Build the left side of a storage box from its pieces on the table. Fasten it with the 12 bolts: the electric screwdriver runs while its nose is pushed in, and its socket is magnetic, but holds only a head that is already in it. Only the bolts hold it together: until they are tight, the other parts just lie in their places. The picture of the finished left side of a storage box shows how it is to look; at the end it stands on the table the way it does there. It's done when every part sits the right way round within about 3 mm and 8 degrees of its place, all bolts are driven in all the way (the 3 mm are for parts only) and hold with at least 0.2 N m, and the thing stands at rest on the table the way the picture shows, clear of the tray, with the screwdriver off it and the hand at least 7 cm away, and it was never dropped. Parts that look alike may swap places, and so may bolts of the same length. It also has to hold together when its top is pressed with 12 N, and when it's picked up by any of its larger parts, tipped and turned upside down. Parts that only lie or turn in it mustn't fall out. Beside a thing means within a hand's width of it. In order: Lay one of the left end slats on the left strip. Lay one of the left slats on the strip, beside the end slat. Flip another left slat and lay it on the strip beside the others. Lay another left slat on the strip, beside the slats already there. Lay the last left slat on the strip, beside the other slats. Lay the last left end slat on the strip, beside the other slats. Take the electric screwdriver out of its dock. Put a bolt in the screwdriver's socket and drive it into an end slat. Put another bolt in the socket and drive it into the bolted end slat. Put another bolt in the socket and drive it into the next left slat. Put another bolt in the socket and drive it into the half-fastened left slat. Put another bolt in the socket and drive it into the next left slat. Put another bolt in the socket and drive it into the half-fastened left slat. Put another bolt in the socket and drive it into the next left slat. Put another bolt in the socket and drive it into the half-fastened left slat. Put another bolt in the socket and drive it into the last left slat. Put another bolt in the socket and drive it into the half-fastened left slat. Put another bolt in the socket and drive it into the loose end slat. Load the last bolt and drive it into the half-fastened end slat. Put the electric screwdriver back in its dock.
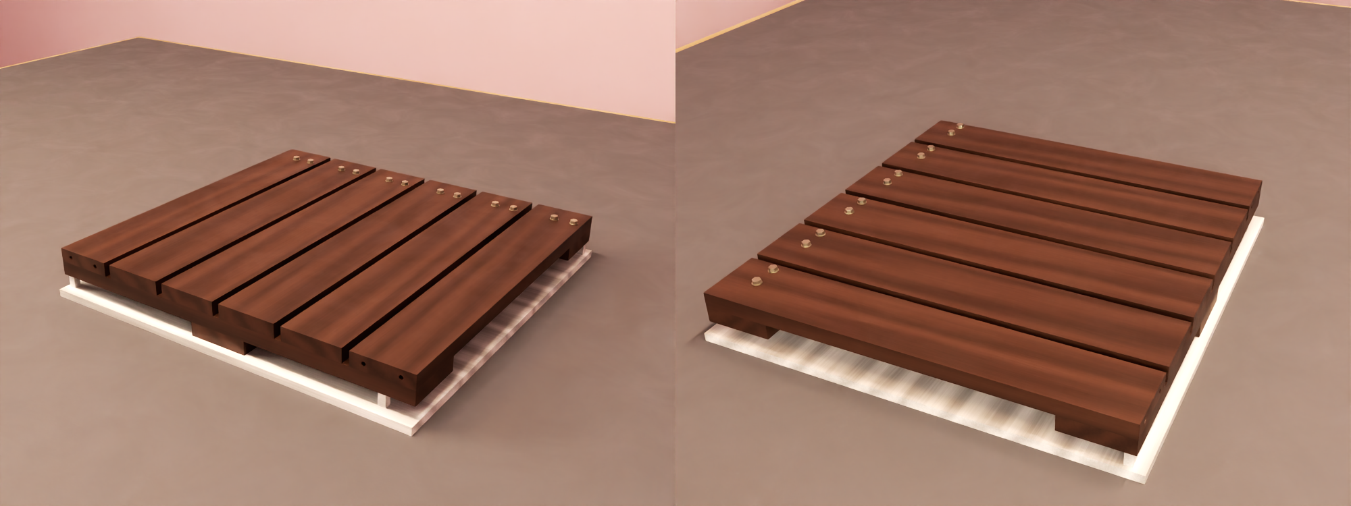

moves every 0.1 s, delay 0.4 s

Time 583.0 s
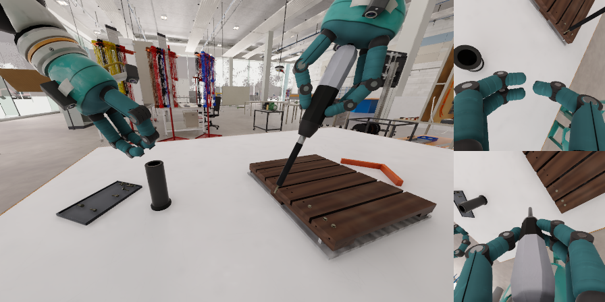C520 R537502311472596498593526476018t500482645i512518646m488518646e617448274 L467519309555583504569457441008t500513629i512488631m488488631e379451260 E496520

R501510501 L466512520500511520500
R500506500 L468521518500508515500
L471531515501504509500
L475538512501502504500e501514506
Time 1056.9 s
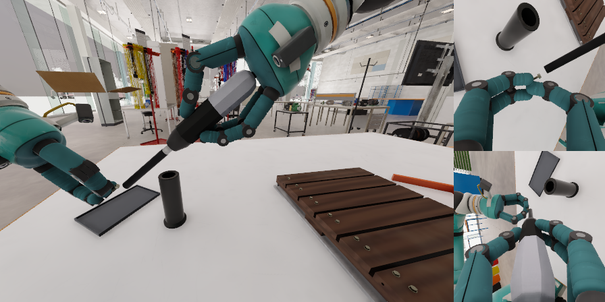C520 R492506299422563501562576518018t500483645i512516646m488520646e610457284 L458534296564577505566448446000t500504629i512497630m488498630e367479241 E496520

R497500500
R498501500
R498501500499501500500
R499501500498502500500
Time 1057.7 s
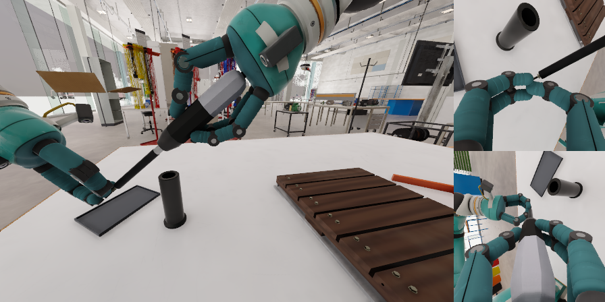C520 R489506299422563501562577517018t500483645i512516646m488520646e607456286 L458534296564577505566448446000t500504629i512497630m488498630e367479241 E496520

R499500500481516500500
R499501500481517500500
R500500500481516500500
R500500500481516500500e498494501
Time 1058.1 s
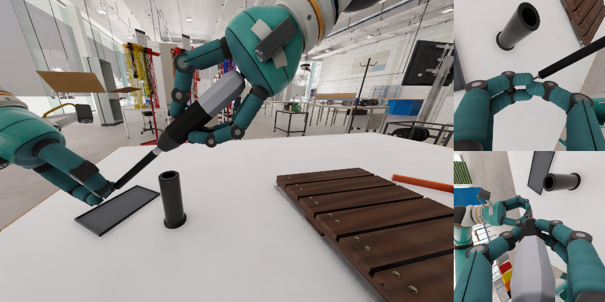C520 R489506299423563501563577496018t500483645i512516646m488520646e607456286 L457534296564577505566448446000t500504629i512497630m488498630e367479241 E496520

R500499500480516499500
R500499499480516499500
R500498500482516500500
R500501499484514500500
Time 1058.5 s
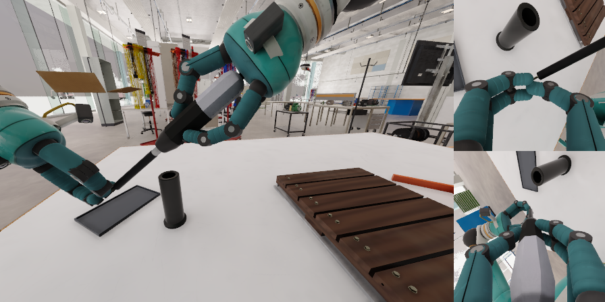C520 R489507299423564502558571459018t500483645i512516646m488520646e606455286 L458534296564577505566448446000t500504629i512497630m488498630e367479241 E496520

R500500500487511500500
R500499500491507500500
R500499500495504500500
R500499500498502500500
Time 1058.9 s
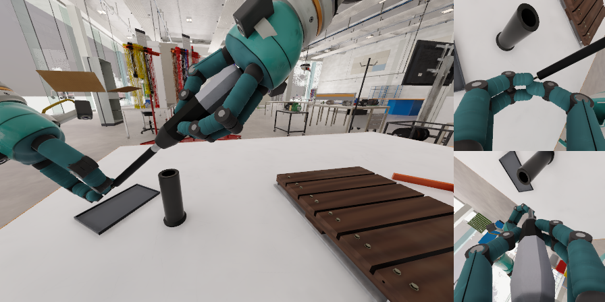C520 R488506303424565502545554429018t500483645i512516646m488520646e605453291 L457533300564577505566448446000t500504629i512497630m488498630e367479245 E496520

hold
hold
hold
hold
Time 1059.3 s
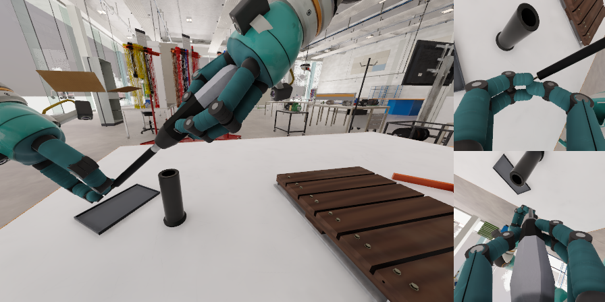C520 R488506303424565501537545419018t500483645i512516646m488520646e605452291 L457533300564577505566448446000t500504629i512497630m488498630e367479245 E496520

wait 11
Li500503498m500502499
Lt500500499i500500499m500499500
Lt500504500i500496500m500495500
Lt500506501i500494501m500494501
Lt500506501i500494501
Lt500503500
Lt500501500i500499500
Lm500499500
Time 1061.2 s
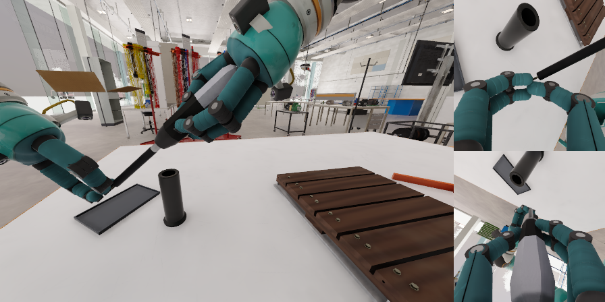C520 R488506303424565501537545419018t500483645i512516646m488520646e605452291 L457533300564577505566448446000t500506629i512495630m488495630e367479245 E496520

Lt500502500i500498500m500497500
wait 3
Lt500501500i500499500m500499500
hold
R503498500 L499499500
R506495500 L497497500
R511493503502498498500 L494493500500499501500
R517493509504496495500 L489489501500498502500
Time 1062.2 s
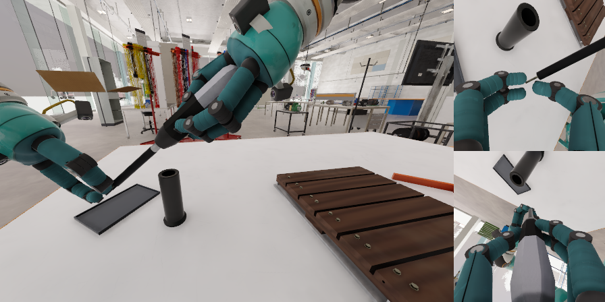C520 R488506303424565502537545419018t500483645i512516646m488520646e605452291 L457533300564577505566448446007t500513629i512488631m488488631e367479245 E496520

R523492517507494492500 L484484504500496503500
R527494523510490488500 L477480509500494506500
R529496527511487486500e501491497 L472477512500491508500
R530498529511486485500 L467475515501489510500
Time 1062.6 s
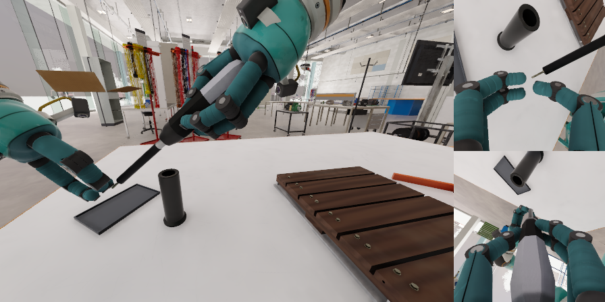C520 R491505303425566501539545420018t500483645i512516646m488520646e607452289 L456532300564577505567448446008t500513629i512488631m488488631e366478245 E496520

R531499530511485484500 L465475516502487511500
R531498531511484484500 L465473516502486512500
R531498531510484484500m500477490 L466473516502486512500e501478494
R530497531509483483500 L465473517502486511500
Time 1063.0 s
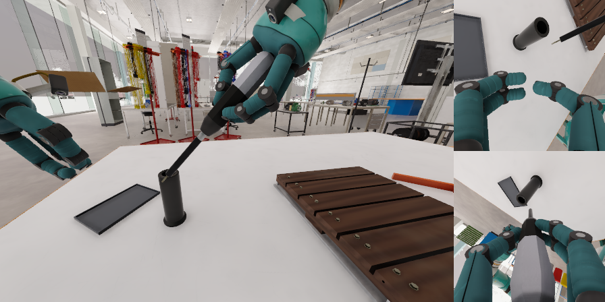C520 R502503312437577501557547433018t500482645i512516646m488520646e609449287 L446524304557582511575454453008t500513629i512488631m488488631e365469241 E496520

R530497531508482483500 L465474517503486510500
R530502529506482483500 L466478516503486510500
R530497530506482484500 L466472517504486511500
R529497529505482484500 L466474516504486511500
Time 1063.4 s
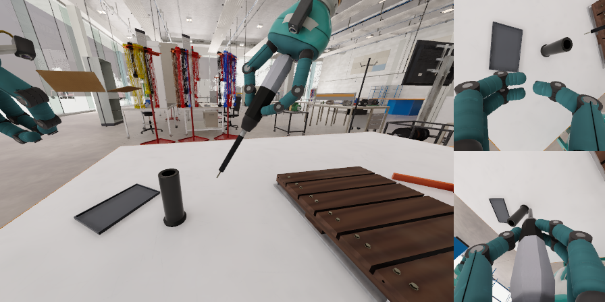C520 R517503326456590501580540456018t500483645i512516646m488520646e607446288 L431512311538589523590470469008t500513629i512488631m488488631e364459237 E496520

R527500527503483485500 L467476516505487510500
R522504523502486487500 L470479515505488508500
R517509518502490490500 L476483512504490506500
R510511511501494494500 L485488508502494505500
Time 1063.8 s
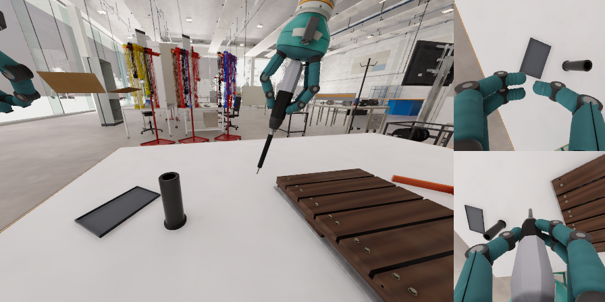C520 R531503334479598502596521483018t500482645i512516646m488520646e602445286 L415502315518592533598485487008t500513629i512488631m488488631e365455232 E496520

R505511505501497497500 L492493505501497503500
R502508502 L497498502501498501500
R501505501
L500500499
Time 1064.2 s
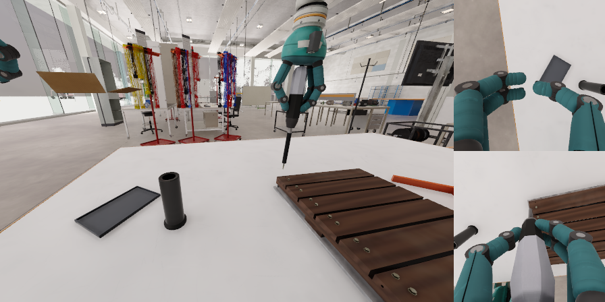C520 R541505344497600502600503505018t500482645i512516646m488520646e596446290 L402493321501591541600497505008t500513629i512488631m488488631e366453233 E496520

hold
hold
hold
hold
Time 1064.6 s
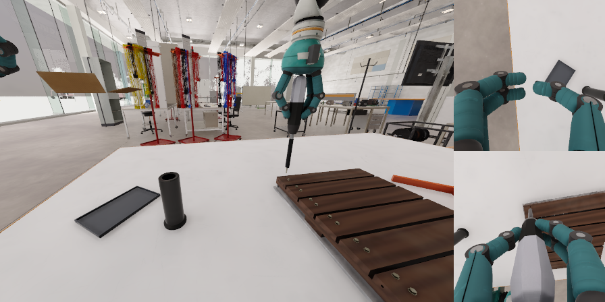C520 R543509346499600503600500507018t500482645i512516646m488520646e595448291 L400491323497591542600500508008t500513629i512488631m488488631e366453234 E496520

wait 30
R500500501
R500502502
R500503502
R500503501
R500504501
R501504500
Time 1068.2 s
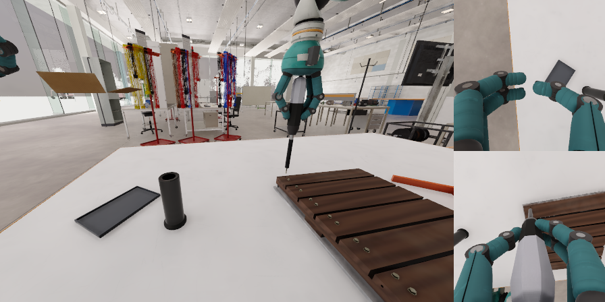C520 R543509346499600503600500507018t500482645i512516646m488520646e595448291 L400491323497591542600500508008t500513629i512488631m488488631e366453234 E496520

R501503499
R500502499
R499502499
L500500500
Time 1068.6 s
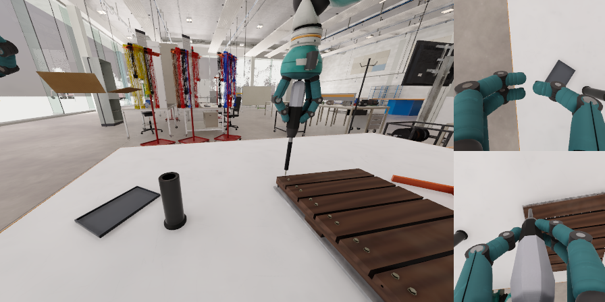C520 R543511347499600503600500507018t500482645i512516646m488520646e595449291 L400491323497591542600500508008t500513629i512488631m488488631e366453234 E496520

R500501500
hold
hold
hold
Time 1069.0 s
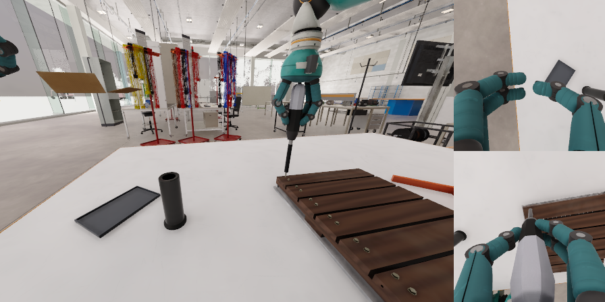C520 R543513347499600503600500507018t500482645i512516646m488520646e595449291 L400491323497591542600500508008t500513629i512488631m488488631e366453234 E496520

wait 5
R500500500t500525488i500479491m500479491
R500501500t500524489i500480491m500480492
R500503500t500522490i500481492
R499505500t500521491i500483493m500482493
R499506500t500510496i500491497m500491497
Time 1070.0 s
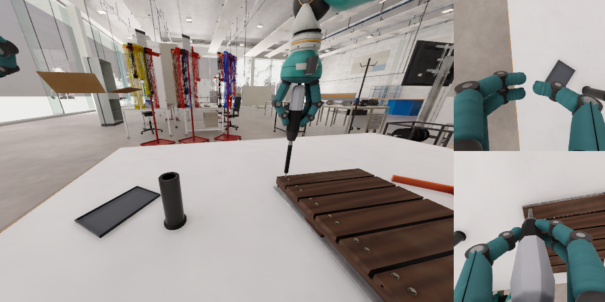C520 R543513347499600503600500507018t500482645i512516646m488520646e595450291 L400491323497591542600500508008t500513629i512488631m488488631e366453234 E496520

R500504500t500500499i500500501m500500501
R500503500t500499500i500501500m500501500
R500504500t500499500i500501500m500501500
Rt500509497i500493497m500493498
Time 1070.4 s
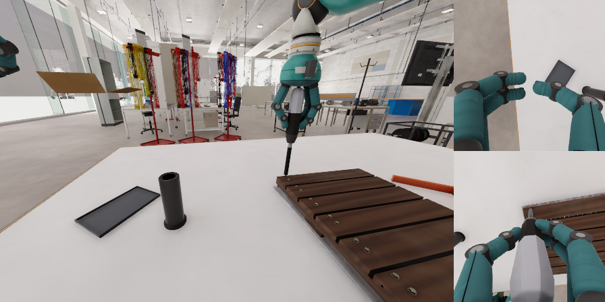C520 R543515347499600503600500507019t500482645i512516646m488520646e595450291 L400491323497591542600500508008t500513629i512488631m488488631e366453234 E496520

R501503500t500519492i500485494m500485495
Rt500528486i500477491m500477492
Rt500528486i500477491m500477491
R501503499t500527486i500478491
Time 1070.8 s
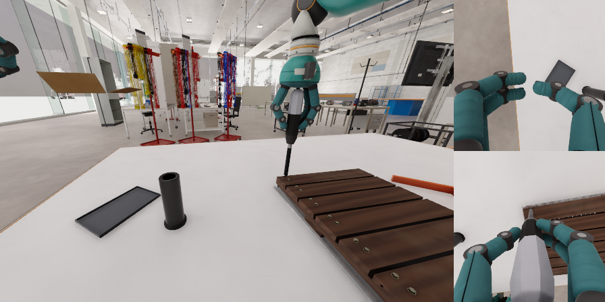C520 R542516347499600503600500507022t500480645i512518646m488522646e595451292 L400491323497591542600500508008t500513629i512488631m488488631e366453234 E496520

R501504499t500526487i500479491m500479492
R501505500t500525488i500480492m500480493
R500506500t500524488i500481492
R500506500m500481493
R501506500t500523489
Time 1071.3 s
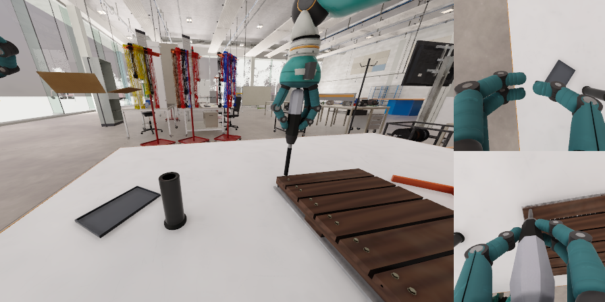C520 R543516347499600503600500507018t500482644i512516646m488520646e595451292 L400491323497591542600500508008t500513629i512488631m488488631e366453234 E496520

R501506499
R500506499i500482493
R500506499
hold
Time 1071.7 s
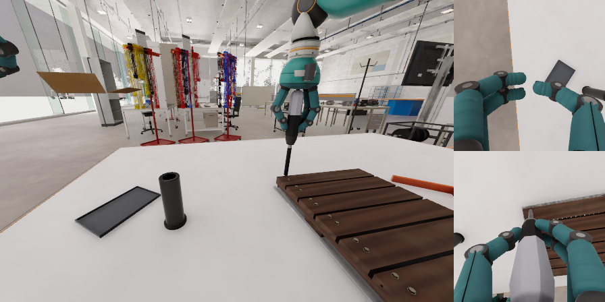C520 R543516347499600503600500507019t500482644i512516646m488520646e595451292 L400491323497591542600500508008t500513629i512488631m488488631e366453234 E496520

R501507499
hold
hold
R501507500
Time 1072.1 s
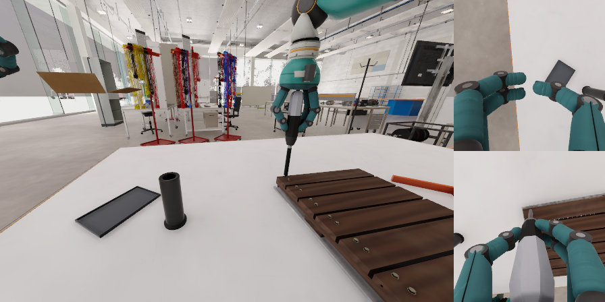C520 R543517347499600504600500507019t500482644i512516646m488520646e595451292 L400491323497591542600500508008t500513629i512488631m488488631e366453234 E496520

hold
hold
hold
R501507500
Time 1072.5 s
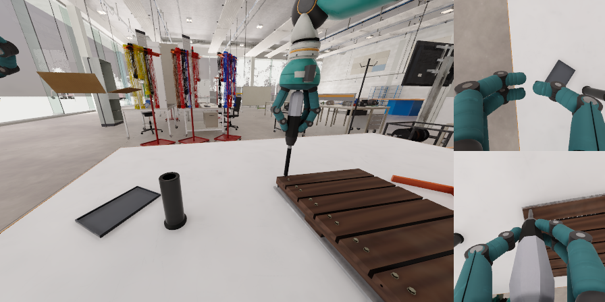C520 R543517347499600504600500507019t500482644i512516646m488520646e595451292 L400491323497591542600500508008t500513629i512488631m488488631e366453234 E496520

hold
R501508499
hold
R500508500
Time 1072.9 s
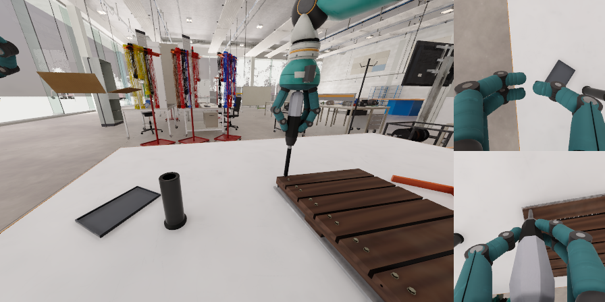C520 R543517347499600504600500507019t500482644i512516646m488520646e595452292 L400491323497591542600500508008t500513629i512488631m488488631e366453234 E496520

hold
R501509499
hold
hold
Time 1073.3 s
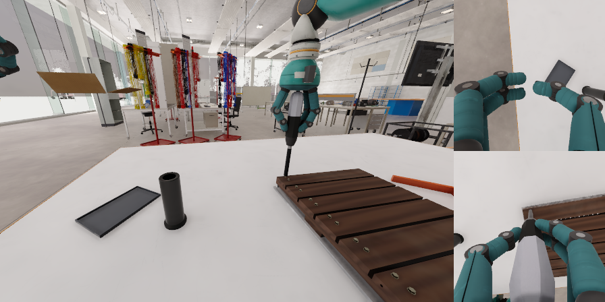C520 R543517347499600504600500507019t500482644i512516646m488520646e595452292 L400491323497591542600500508008t500513629i512488631m488488631e366453234 E496520

R501509499
hold
R501509499
hold
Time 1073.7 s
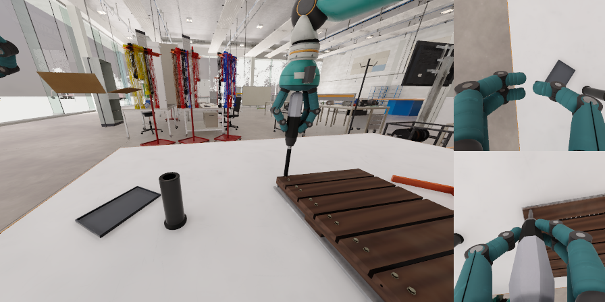C520 R543517347499600504600500507019t500482644i512516646m488520646e595452292 L400491323497591542600500508008t500513629i512488631m488488631e366453234 E496520

R501510499
hold
hold
hold
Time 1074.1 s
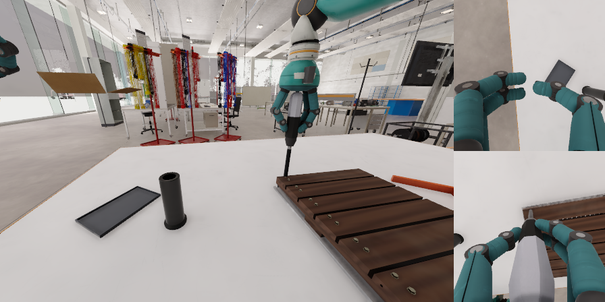C520 R543517347499600504600500507019t500482644i512516646m488520646e595452292 L400491323497591542600500508008t500513629i512488631m488488631e366453234 E496520

R501510499
hold
hold
R501510499
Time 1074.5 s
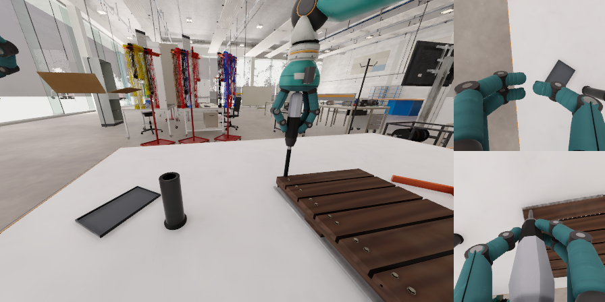C520 R543517347499600504600500507019t500482644i512516646m488520646e595452292 L400491323497591542600500508008t500513629i512488631m488488631e366453234 E496520

R501511499
hold
hold
R501511499
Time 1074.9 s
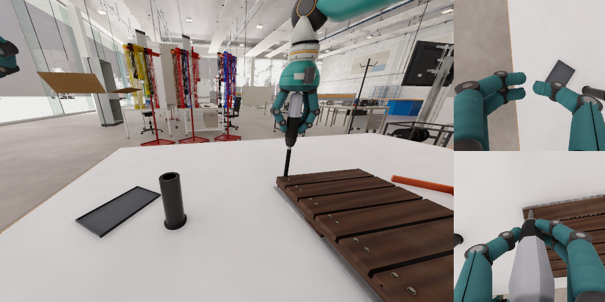C520 R543518347499600504600500507019t500482644i512516646m488520646e595452292 L400491323497591542600500508008t500513629i512488631m488488631e366453234 E496520

hold
R501511499
R501512499
hold
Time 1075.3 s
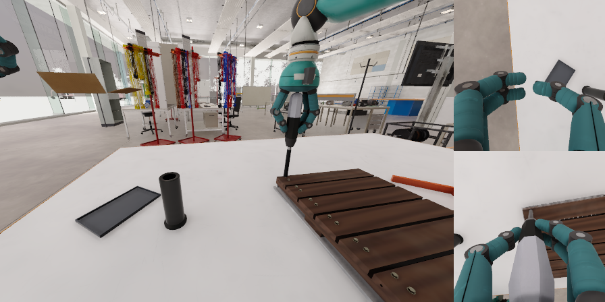C520 R543518347499600504600500507019t500482644i512516646m488520646e595452292 L400491323497591542600500508008t500513629i512488631m488488631e366453234 E496520

hold
Ri500481493
hold
R501512500
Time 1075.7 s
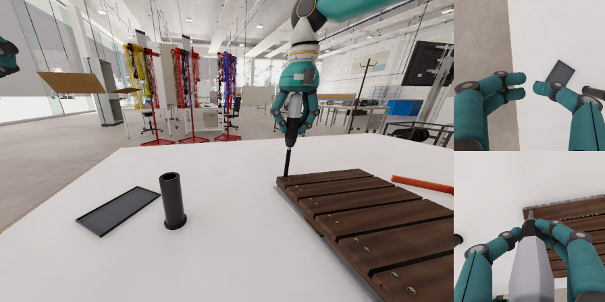C520 R542518347499600504600500507018t500482644i512516646m488520646e595452292 L400491323497591542600500508008t500513629i512488631m488488631e366453234 E496520

hold
R502513499
hold
hold
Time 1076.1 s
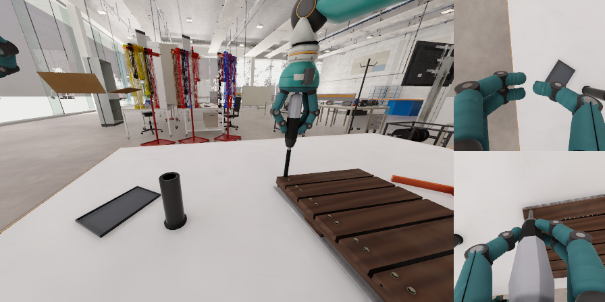C520 R542518347499600504600500507018t500482644i512516646m488520646e595452292 L400491323497591542600500508008t500513629i512488631m488488631e366453234 E496520

hold
hold
hold
hold
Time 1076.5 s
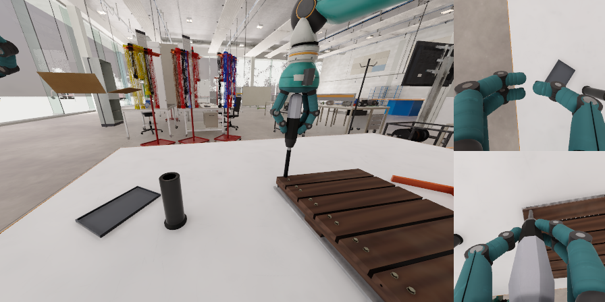C520 R542518347499600504600500507018t500482644i512516646m488520645e595452292 L400491323497591542600500508008t500513629i512488631m488488631e366453234 E496520

hold
hold
hold
hold
